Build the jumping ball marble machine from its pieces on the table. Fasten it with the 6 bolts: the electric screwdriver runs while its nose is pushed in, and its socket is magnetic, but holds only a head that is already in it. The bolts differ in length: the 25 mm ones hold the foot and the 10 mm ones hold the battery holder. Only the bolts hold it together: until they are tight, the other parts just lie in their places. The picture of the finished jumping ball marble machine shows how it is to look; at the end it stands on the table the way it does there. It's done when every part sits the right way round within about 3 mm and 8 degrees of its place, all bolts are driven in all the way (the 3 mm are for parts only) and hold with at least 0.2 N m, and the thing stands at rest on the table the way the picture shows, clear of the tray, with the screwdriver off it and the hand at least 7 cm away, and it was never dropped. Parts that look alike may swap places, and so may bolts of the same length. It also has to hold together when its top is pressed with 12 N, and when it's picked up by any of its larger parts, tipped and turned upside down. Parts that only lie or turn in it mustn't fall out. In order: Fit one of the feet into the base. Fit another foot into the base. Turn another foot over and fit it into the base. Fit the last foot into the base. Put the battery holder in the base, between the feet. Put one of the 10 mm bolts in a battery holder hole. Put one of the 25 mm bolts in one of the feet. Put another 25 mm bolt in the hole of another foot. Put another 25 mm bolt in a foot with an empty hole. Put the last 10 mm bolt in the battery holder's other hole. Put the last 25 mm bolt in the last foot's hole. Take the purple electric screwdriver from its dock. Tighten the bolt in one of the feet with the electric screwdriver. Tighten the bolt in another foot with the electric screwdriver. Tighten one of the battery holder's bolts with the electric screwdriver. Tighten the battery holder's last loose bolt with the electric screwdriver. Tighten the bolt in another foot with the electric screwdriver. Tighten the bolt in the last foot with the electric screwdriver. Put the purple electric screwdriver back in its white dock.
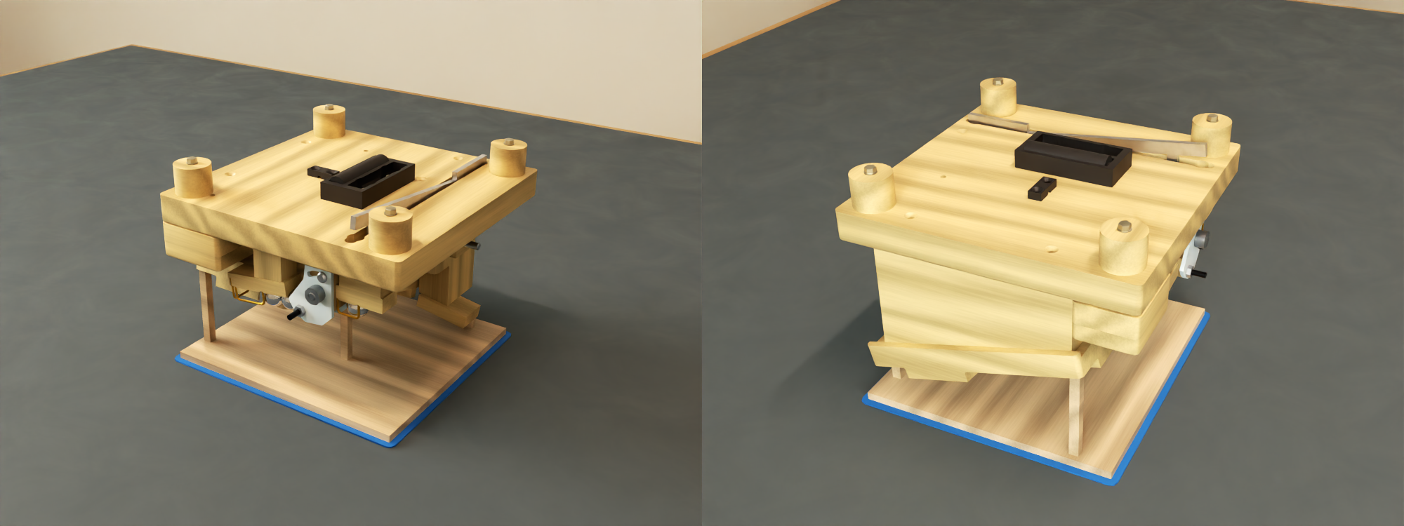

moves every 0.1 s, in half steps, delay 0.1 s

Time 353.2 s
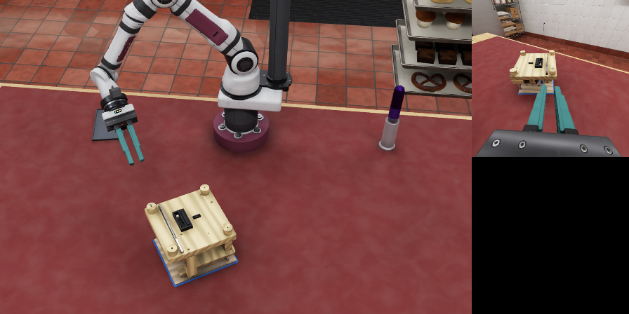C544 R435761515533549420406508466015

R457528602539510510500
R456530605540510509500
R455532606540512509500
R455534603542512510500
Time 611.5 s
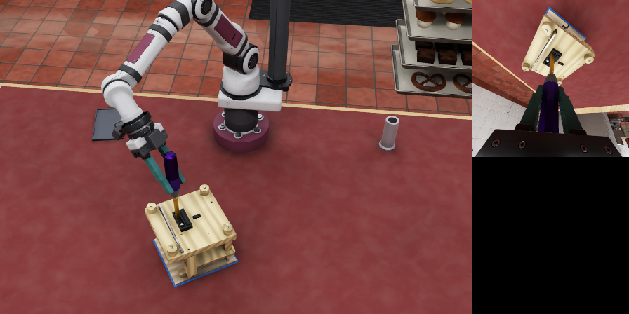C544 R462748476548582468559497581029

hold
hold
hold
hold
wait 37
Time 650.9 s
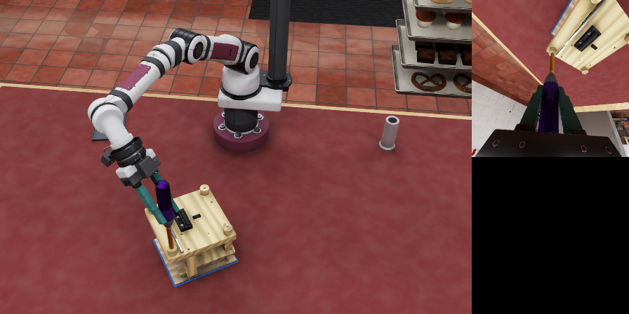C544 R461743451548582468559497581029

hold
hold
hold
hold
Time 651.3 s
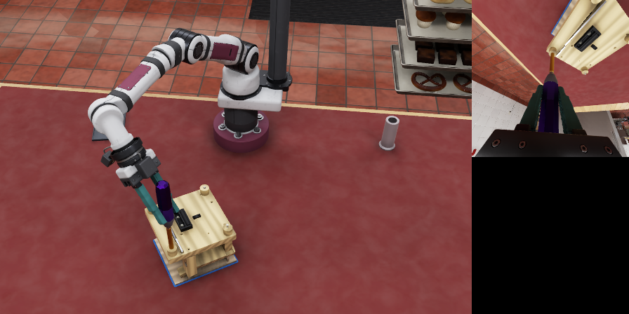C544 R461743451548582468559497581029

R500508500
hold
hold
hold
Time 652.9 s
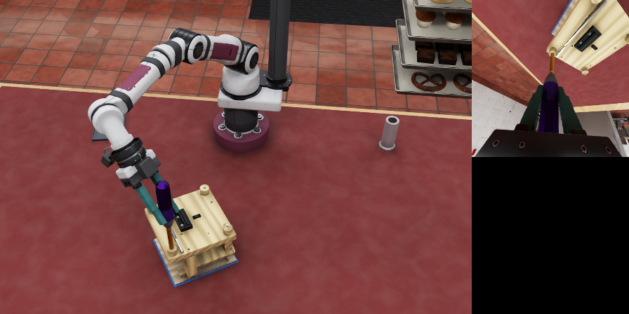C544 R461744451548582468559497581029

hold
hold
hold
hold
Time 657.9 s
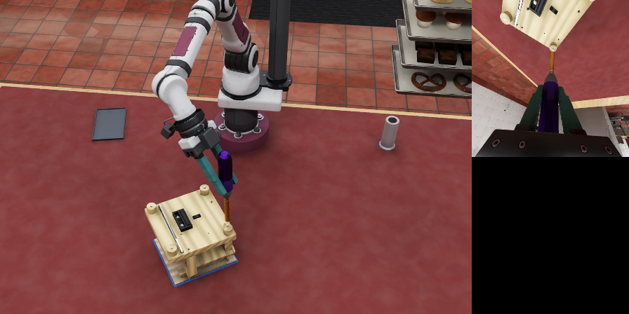C544 R492737465548582469559496581029

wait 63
R498502501
R500506503
R500510503
R500510500
R500510500
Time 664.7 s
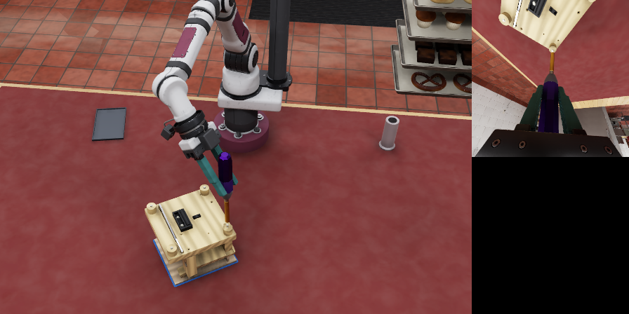C544 R492738466548582469559496581029

R498510501
R498508501
R500504500
R500502500
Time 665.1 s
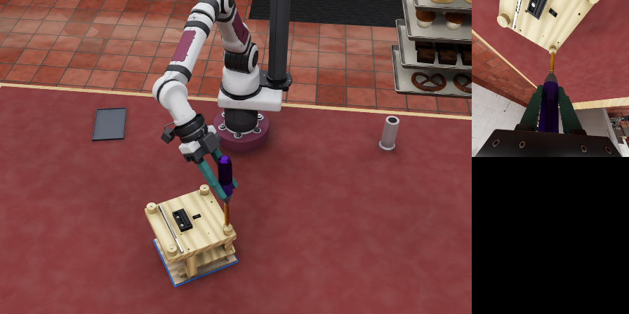C544 R492741466548582469559496581029

R500500500
R500500500
hold
R502504499
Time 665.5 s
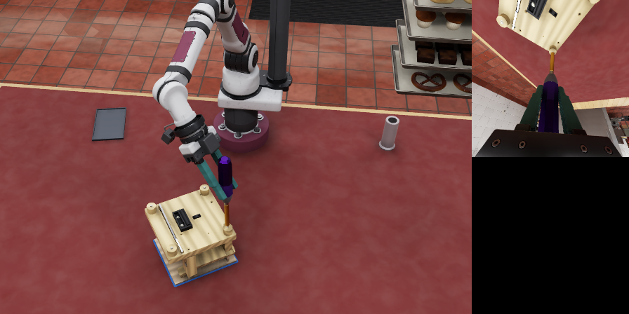C544 R492741466548582469559496581029

R500506500
R500510503
R500512503
hold
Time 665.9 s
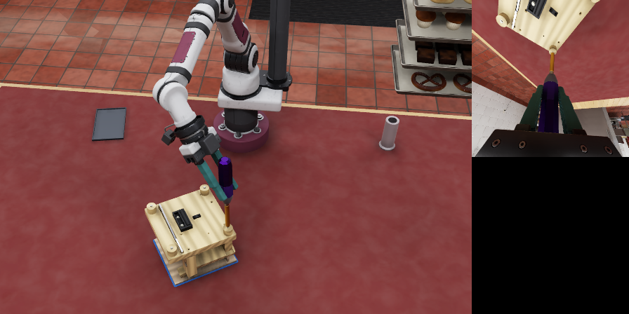C544 R492741466548582468559497581029

R500508500
hold
R500508500
hold
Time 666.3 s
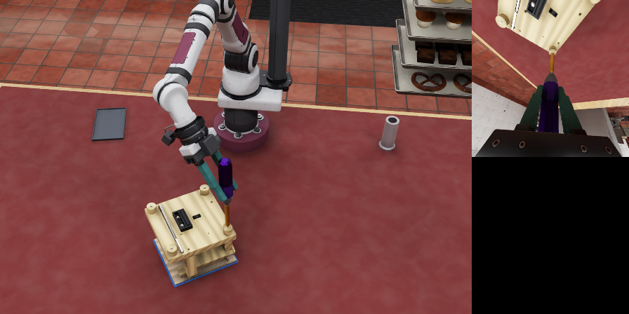C544 R492742466548582469559496581029

hold
R501508502
hold
R500506500
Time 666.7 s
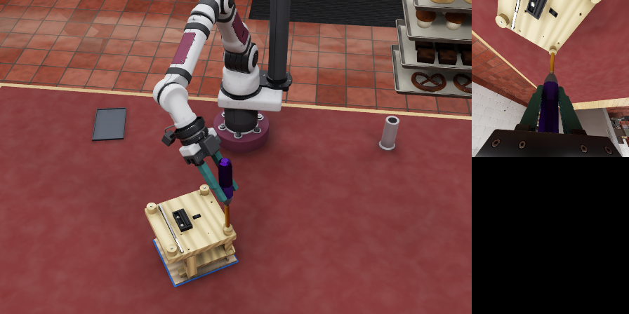C544 R492742466548582469559497581029

hold
hold
hold
R500508500
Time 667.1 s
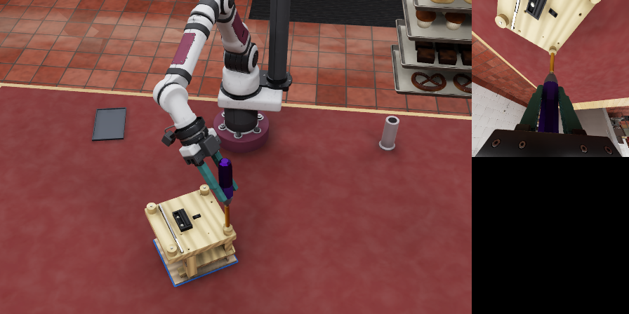C544 R492742466548582469559497581029

hold
hold
hold
hold
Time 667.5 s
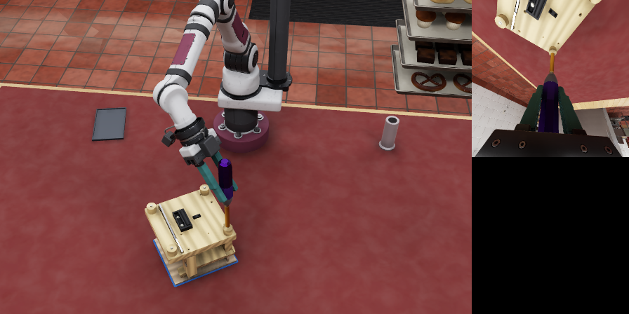C544 R492743466548582469559496581029

hold
hold
hold
hold
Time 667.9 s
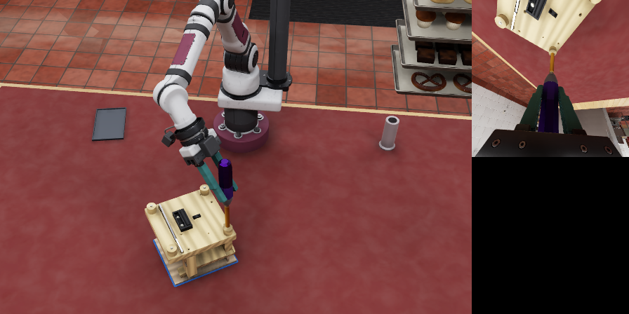C544 R492743466548582469559496581029

R501508502
hold
R500506500
hold
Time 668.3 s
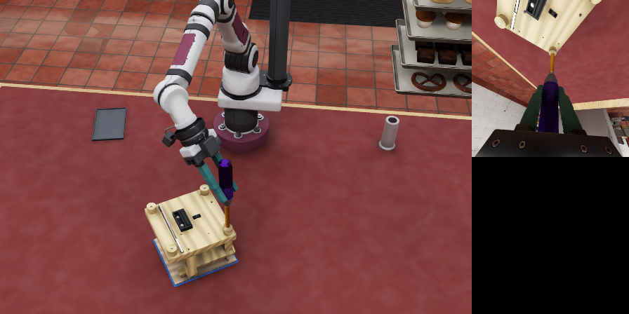C544 R492743466548582469559497581029

hold
hold
hold
hold
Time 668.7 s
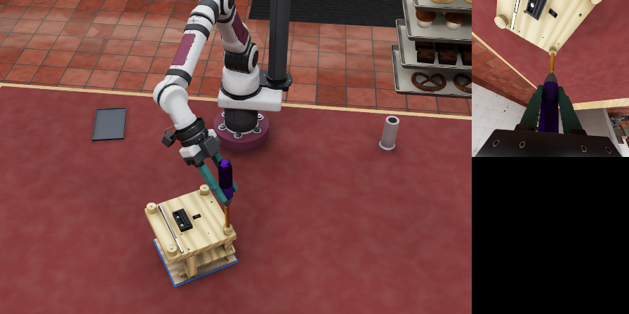C544 R492743466548582469559496581029

hold
R500506500
hold
hold
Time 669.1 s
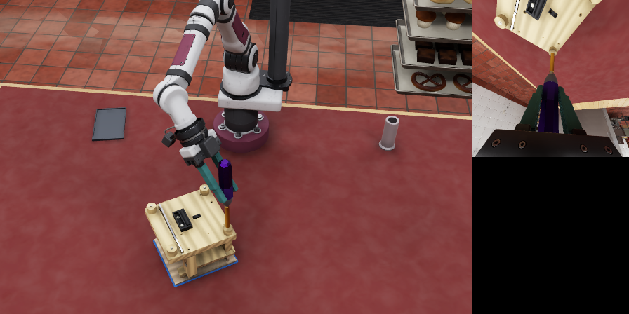C544 R492743466548582469559496581029

R501506502
hold
R500506500
hold
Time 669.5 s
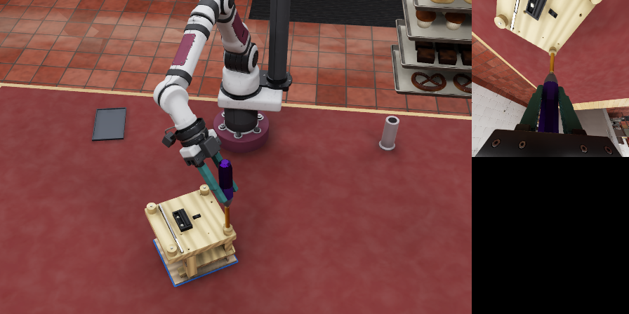C544 R492743466548582469559497581029

R500506500
hold
hold
R500506500
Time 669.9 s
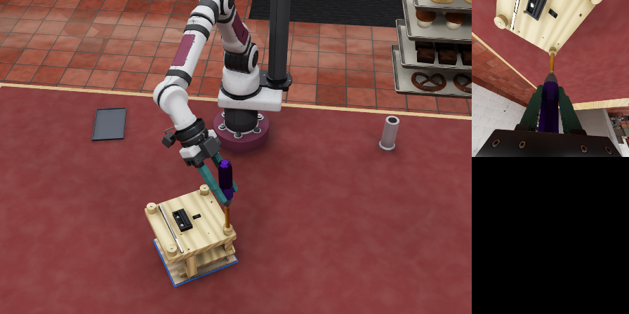C544 R492743466548582469559496581029

hold
R501506502
hold
R500506500
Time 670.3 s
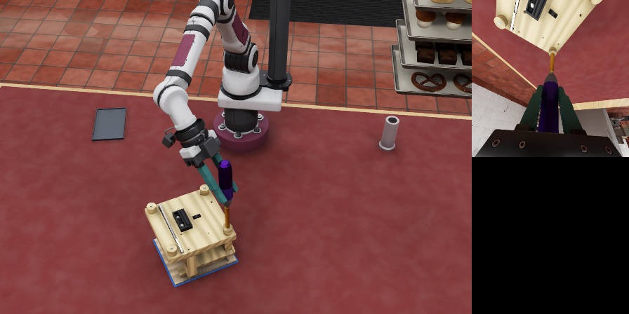C544 R492743466548582469559497581029

hold
R500506500
hold
hold
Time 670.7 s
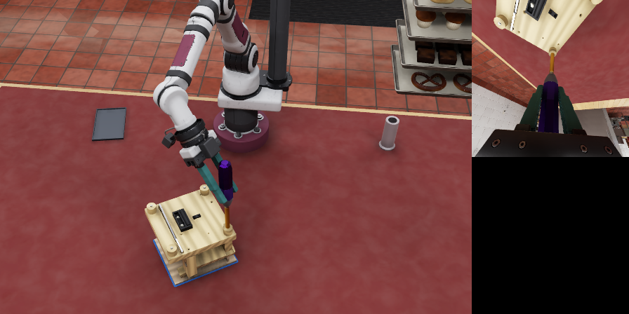C544 R492744466548582469559496581029

R500506500
hold
hold
hold
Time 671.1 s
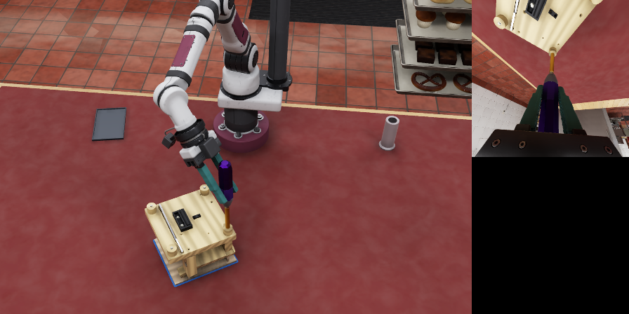C544 R492744466548582469558496581029

hold
hold
hold
hold
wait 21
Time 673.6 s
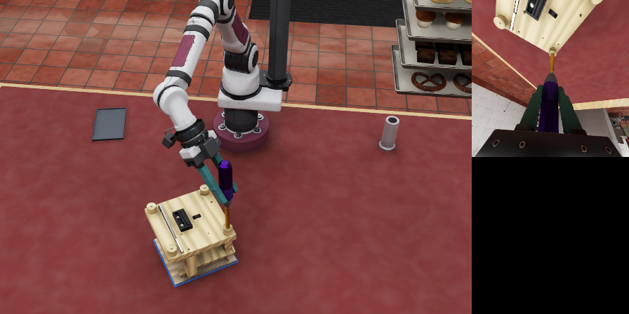C544 R492744466548582469559496581029

hold
hold
hold
hold
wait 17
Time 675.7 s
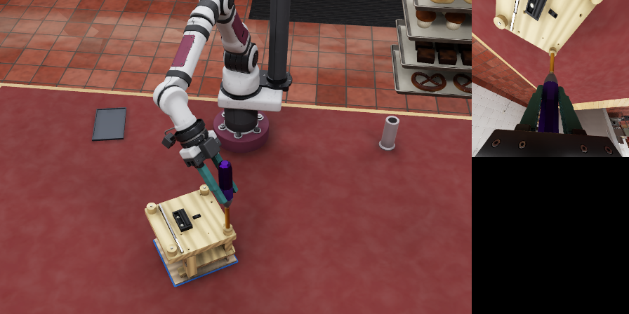C544 R492744466548582469559496581029

hold
hold
hold
hold
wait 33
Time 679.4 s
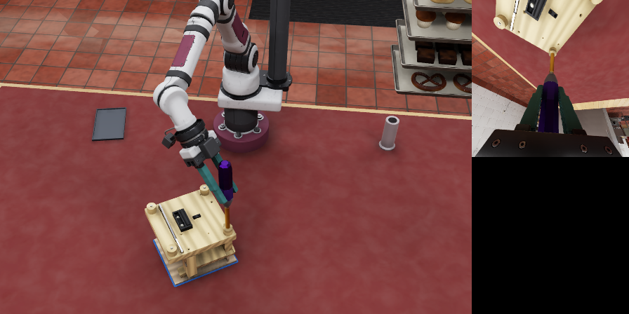C544 R492744466548582469559496581029

hold
hold
hold
hold
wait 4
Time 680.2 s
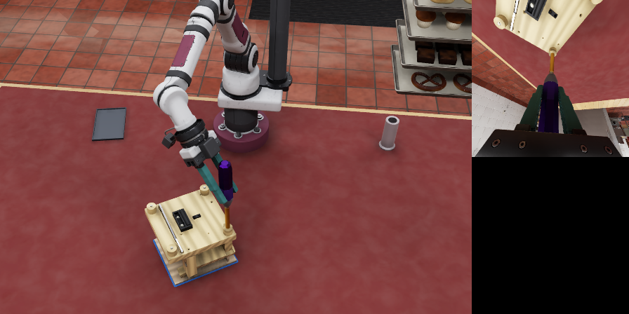C544 R492744466548582469559496581029

hold
hold
hold
hold
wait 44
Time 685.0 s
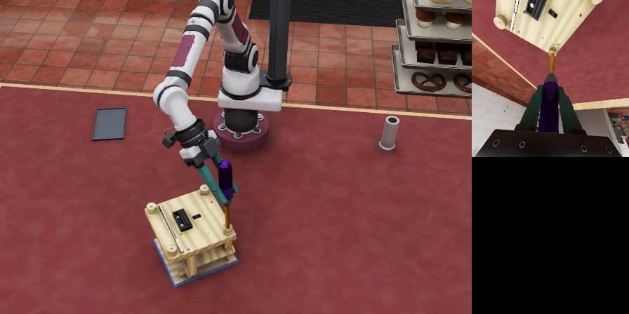C544 R492744466548582469559496581029

hold
hold
hold
hold
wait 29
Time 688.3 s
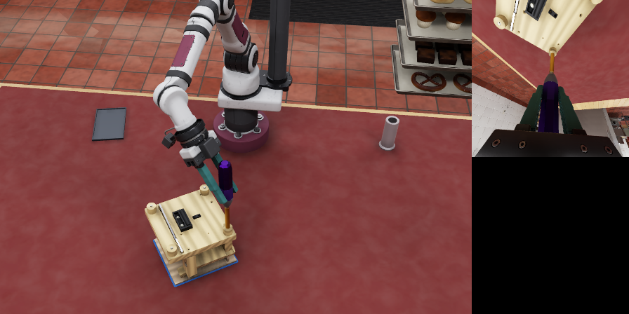C544 R492744466548582469559496581029

R500502500
R500492500
R501480502
R503464503501496502500
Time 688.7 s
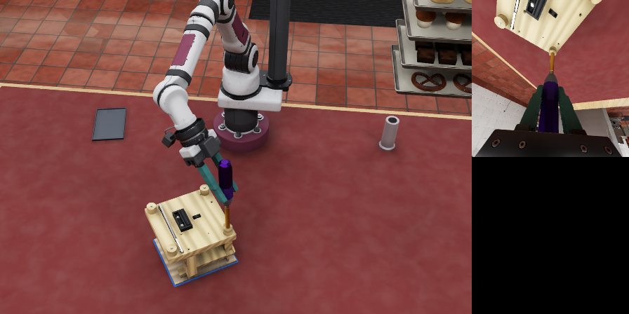C544 R492743466548582469559496581029

R513450513500490500500
R535446531500482500500
R556450550500474500500
R569464563499470498500
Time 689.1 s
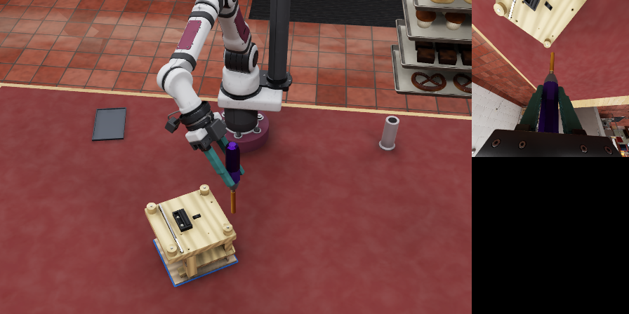C544 R498732470550583474550497586029

R578476571500466497500
R582484575502464499500
R584488579502462499500
R583492580502460499500
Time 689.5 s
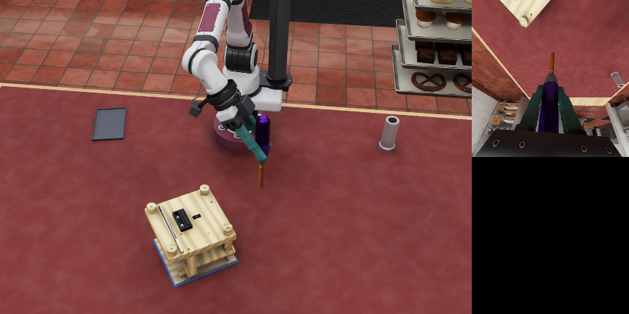C544 R515728485555583486528498596029

R580494577502460499500
R579494572502462499500
R577496569502462499500
R577500569502460499500
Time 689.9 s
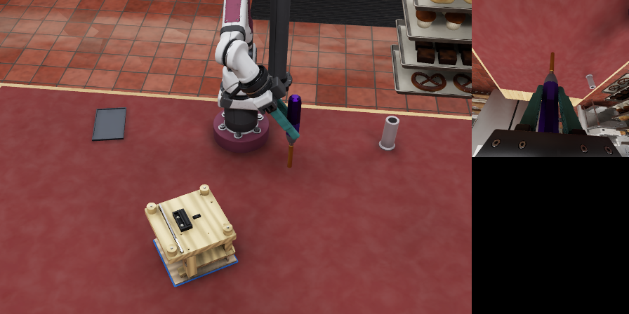C544 R533727501556583503499497600029

R574502569502460499500
R572504570502462499500
R572506570500462497500
R572506573500462497500
